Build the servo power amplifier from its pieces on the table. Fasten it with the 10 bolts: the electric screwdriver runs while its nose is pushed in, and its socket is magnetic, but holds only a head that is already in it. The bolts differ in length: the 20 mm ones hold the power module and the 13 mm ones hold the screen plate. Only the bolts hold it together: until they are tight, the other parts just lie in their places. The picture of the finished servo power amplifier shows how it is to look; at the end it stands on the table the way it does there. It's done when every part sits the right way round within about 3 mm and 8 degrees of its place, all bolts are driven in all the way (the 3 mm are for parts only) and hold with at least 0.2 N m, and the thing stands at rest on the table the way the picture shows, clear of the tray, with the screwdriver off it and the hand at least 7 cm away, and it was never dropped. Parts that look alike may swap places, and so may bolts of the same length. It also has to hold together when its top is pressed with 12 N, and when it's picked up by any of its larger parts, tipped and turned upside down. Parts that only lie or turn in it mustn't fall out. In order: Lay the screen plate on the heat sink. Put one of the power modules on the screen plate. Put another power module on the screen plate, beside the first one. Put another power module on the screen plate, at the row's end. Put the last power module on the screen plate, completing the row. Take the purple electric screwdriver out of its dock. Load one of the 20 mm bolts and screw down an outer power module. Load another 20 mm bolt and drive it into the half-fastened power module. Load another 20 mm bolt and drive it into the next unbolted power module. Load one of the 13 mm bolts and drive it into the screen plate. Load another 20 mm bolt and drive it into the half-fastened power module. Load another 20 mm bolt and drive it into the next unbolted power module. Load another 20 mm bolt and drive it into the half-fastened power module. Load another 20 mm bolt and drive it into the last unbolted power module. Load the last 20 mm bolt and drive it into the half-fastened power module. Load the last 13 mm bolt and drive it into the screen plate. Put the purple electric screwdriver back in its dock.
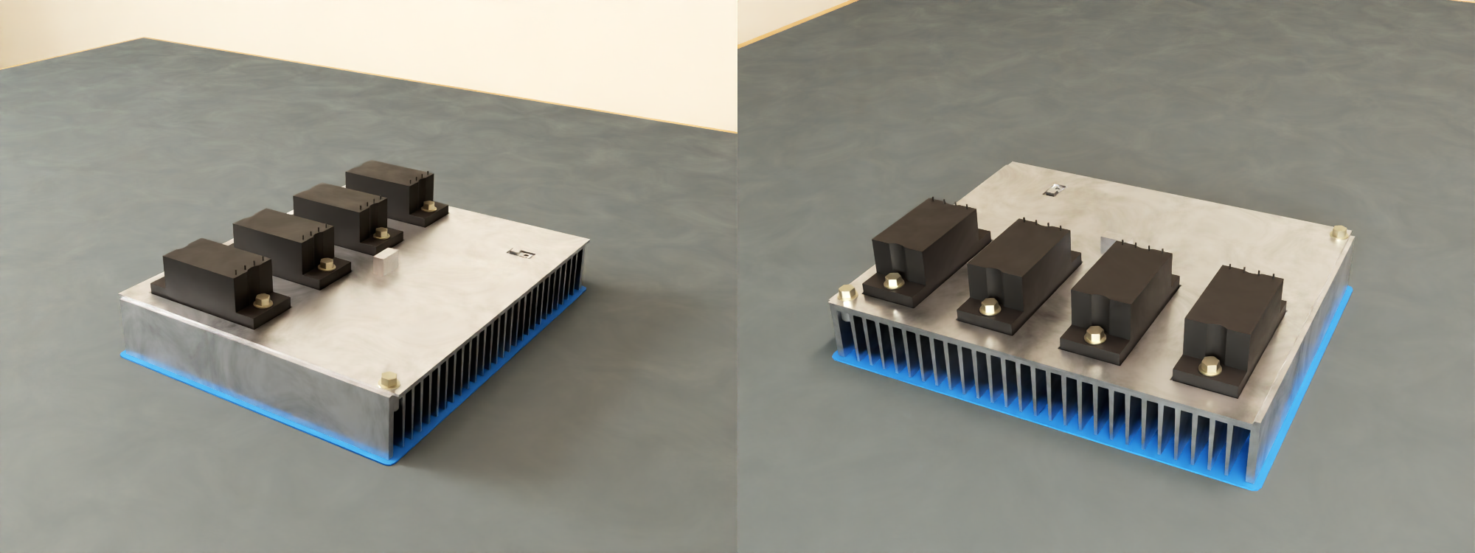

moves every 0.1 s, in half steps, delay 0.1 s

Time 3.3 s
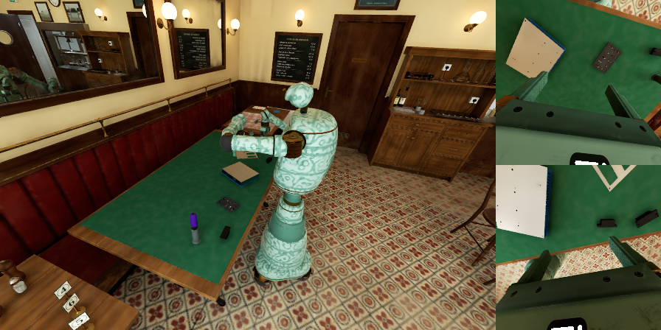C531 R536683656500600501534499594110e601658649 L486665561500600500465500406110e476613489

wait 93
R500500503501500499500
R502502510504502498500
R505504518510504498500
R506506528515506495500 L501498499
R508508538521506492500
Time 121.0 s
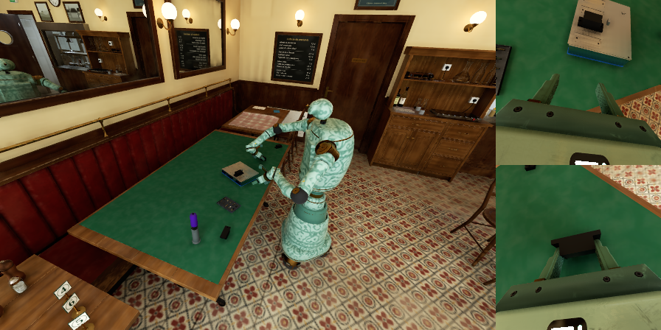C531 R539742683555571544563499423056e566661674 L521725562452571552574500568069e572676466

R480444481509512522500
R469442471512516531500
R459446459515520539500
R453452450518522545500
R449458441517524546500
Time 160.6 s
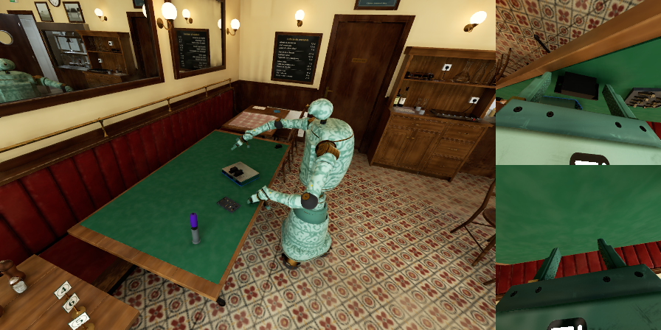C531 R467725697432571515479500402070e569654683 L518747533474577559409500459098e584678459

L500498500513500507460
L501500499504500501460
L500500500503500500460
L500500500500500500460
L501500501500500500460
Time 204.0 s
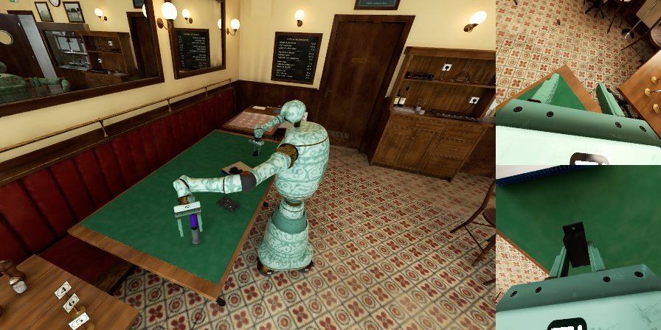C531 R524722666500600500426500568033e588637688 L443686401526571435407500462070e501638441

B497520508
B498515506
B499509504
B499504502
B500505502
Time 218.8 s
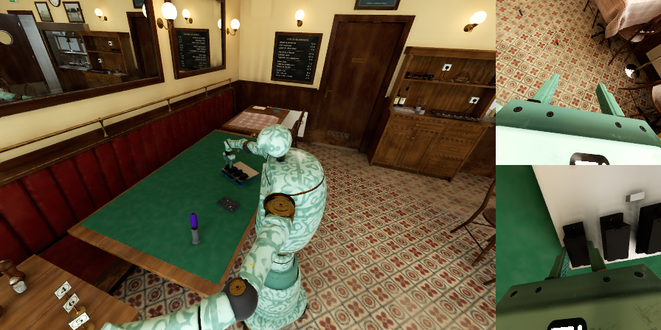C531 R464737628501600500568500427033e504658572 L454686264544571445422500438070e498638317

R500500500
hold
R500502500
R503502500
R506502500
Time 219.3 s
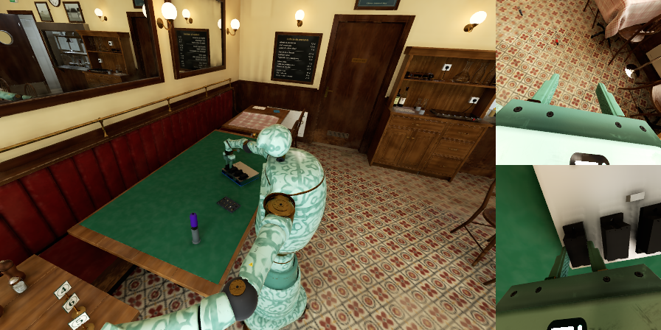C531 R464737628501600500568500427033e504659572 L454686264544571445422500438070e498638317

R503500503e494508492
R501498501e472536468
R499500499
hold
R501498501
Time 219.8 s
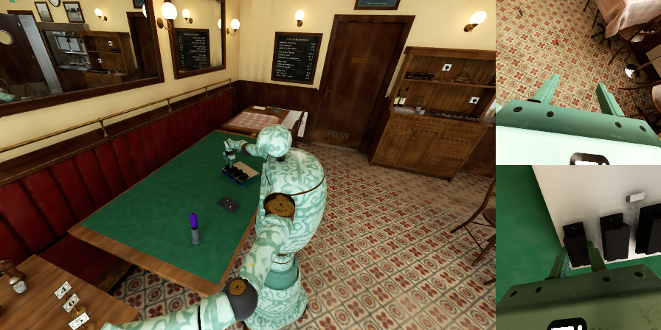C531 R464737628501600500568500427033e501663568 L454686264544571445422500438070e498638317

R503498503e507490510
R499498501e515478519
R497498500e518472522
R503498500
R506500503
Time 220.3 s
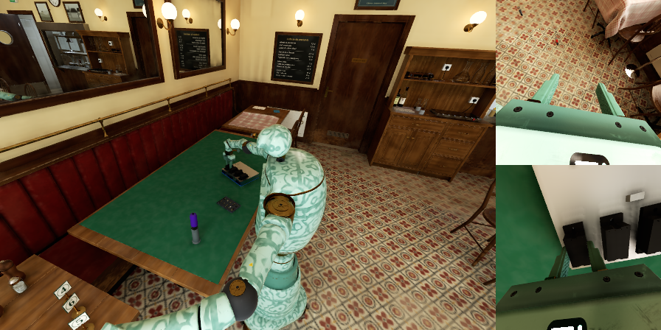C531 R464737628501600500568500427033e504659571 L454686264544571445422500438070e498639317

R503500503e488518486
R499500501e478528474
R500500500e496504496
R503502500e513482515
hold
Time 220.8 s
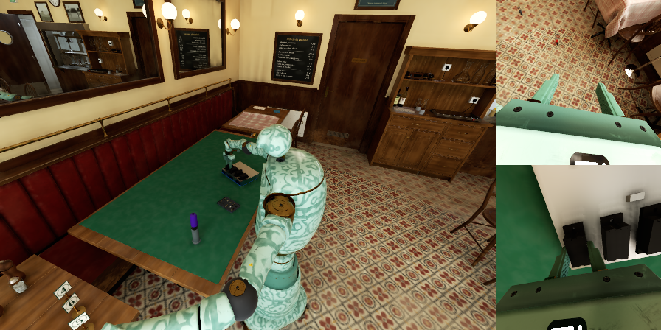C531 R464737628501600500568500427033e503660571 L454686264544571445422500438070e498638317

hold
hold
hold
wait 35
R503502500500500500514
R503502500500500500513
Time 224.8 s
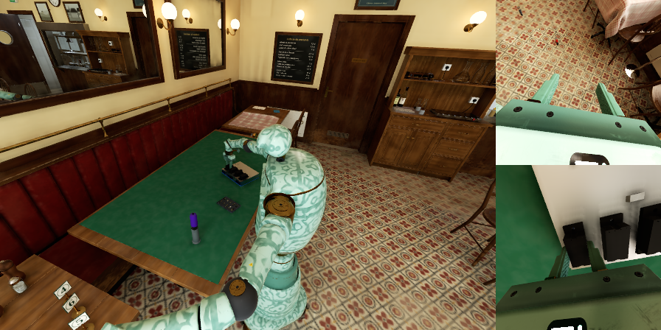C531 R464737628500600500568500427033e505658572 L454686264544571445422500438070e498638317

hold
hold
hold
R500496500
R499490501
R499482501
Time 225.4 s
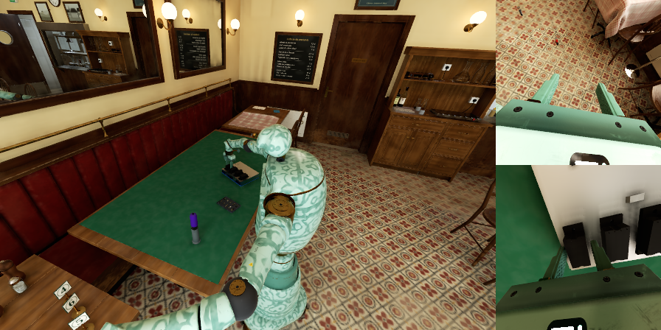C531 R465737628501600500568500427046e505657573 L454686264544571445422500438070e498638317

R500472497
R501464496
R501462499
R501466499
R499474499
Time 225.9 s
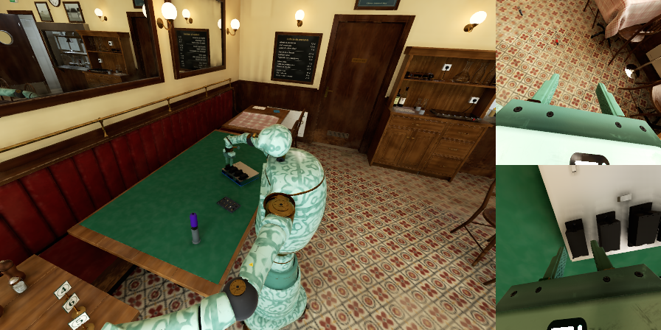C531 R464729627500600500568500427046e510648578 L454686264544571445422500438070e498638317

R500484500
hold
hold
hold
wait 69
R500492494500498500500
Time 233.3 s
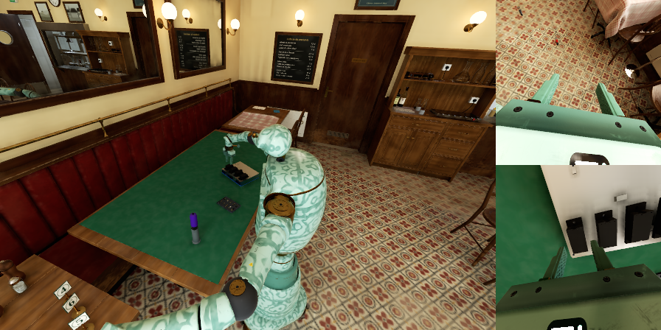C531 R464726627501600500568500427046e512645579 L454686264544571445422500438070e498638317

R500482486500494500500
R496470469500486500500e540474519
R492458454500480500500
R490452438500476500500
R488452423500472500500
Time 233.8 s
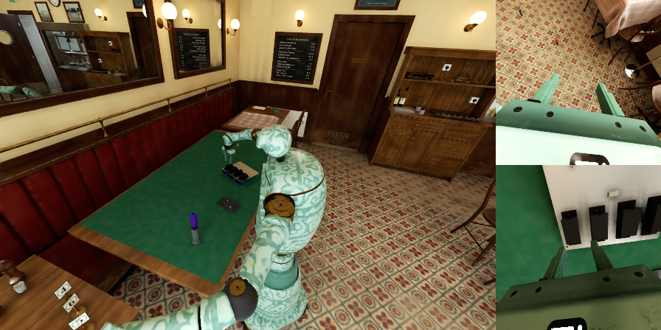C531 R463721621500600501575500434046e519640582 L454686264544571445422500438070e498639317

R486456410500470500500
R484462403499468499500
R484468400499468499500
R483472399499468499514
R483472399499468499500
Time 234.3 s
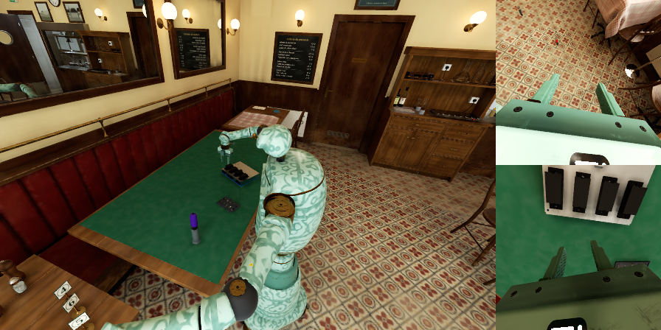C531 R459709596500600501591501458046e528634584 L454686264544571445422500438070e498639317

R483474396499470499500
R481476397497470500500
R483480399496468499500
R487482400499468499500e464480488
R491480398499468499500
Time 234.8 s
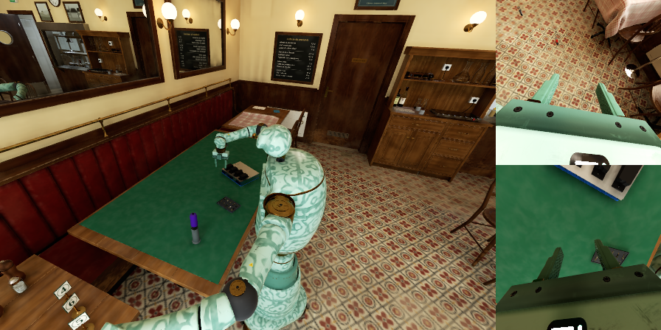C531 R454703569500600501599500486060e524631583 L454686264544571445422500438070e498639317

R491478398499468499500
R487482403499468499500
R484484403499470499500
R484488403499470499500
R483490401497468500500e439480462
